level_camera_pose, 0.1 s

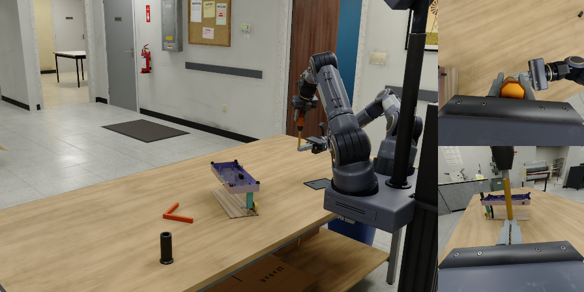R 400 601 2010, -88 11 -47, -47 0 88, 2. L 389 452 2014, -10 91 41, 97 0 24, 29. Base. Camera 793, 0 28 96, 100 -1 0
R600650752412511453453500588002 L597613753490591541597500524029 B500500500

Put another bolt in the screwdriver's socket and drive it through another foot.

R600650752412510453453500588003 L597614753491591541597499524000
